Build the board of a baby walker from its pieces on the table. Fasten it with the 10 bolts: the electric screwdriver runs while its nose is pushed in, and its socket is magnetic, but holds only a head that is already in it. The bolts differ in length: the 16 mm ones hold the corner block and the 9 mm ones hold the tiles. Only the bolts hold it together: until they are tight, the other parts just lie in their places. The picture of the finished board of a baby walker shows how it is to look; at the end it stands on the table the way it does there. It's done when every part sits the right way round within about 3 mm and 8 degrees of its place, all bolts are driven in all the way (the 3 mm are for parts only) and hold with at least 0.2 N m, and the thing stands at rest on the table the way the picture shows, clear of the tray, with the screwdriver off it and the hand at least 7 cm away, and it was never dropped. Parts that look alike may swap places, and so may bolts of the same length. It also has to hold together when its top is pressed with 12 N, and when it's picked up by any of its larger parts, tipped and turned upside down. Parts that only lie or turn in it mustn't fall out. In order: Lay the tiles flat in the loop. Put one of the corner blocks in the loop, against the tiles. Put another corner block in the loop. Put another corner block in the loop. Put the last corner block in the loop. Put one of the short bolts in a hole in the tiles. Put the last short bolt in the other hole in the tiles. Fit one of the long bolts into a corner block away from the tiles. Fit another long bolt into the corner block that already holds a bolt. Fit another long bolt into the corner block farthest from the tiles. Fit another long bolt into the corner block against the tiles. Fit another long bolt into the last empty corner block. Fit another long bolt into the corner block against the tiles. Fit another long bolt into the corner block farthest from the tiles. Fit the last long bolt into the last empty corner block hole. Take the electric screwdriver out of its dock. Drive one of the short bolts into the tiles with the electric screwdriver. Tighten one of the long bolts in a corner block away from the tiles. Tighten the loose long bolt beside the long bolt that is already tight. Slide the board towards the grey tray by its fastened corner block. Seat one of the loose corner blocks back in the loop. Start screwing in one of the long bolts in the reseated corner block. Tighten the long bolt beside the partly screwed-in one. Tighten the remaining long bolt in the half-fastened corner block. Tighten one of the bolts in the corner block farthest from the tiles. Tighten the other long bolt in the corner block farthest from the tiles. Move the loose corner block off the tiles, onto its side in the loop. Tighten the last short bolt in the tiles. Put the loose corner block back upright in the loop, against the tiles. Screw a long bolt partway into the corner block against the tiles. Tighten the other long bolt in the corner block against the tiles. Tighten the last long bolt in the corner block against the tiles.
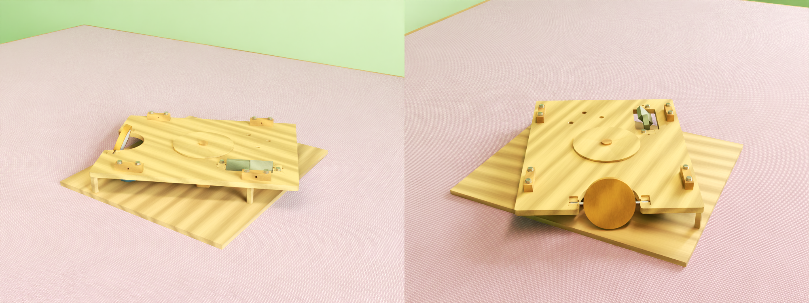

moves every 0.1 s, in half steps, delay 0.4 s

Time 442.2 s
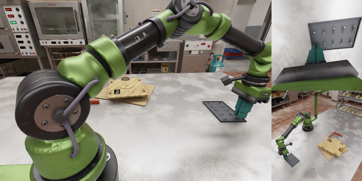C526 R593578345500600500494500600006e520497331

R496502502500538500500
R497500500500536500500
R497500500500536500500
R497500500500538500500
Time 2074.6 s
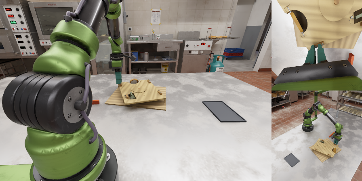C526 R470571415500600500509500400011e476477346

R500500500500470500500
hold
hold
hold
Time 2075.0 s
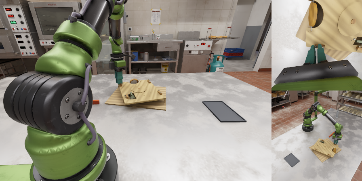C526 R471571414500600500557500418011e480477346

hold
hold
hold
hold
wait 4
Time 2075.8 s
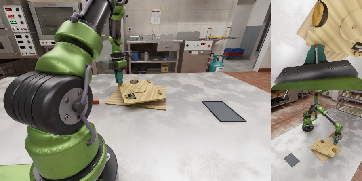C526 R471571414500600500564500423011e481477346

hold
R500500500500500500497
hold
hold
R500500500500500500497
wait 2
R500500500500508500500
R500500500500524500500
R499500501500544500500
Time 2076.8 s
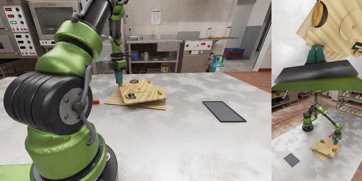C526 R471571414500600500564500423006e481477346

R499500501500562500500
R500502503500572500500
R500502503500576500500
R500502503500578500500
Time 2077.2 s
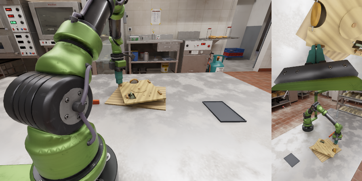C526 R471571414500600500558500418006e480477346

R500502503500578500500
R501500501497578500500
R501500501497578500500
R503500503500578500500
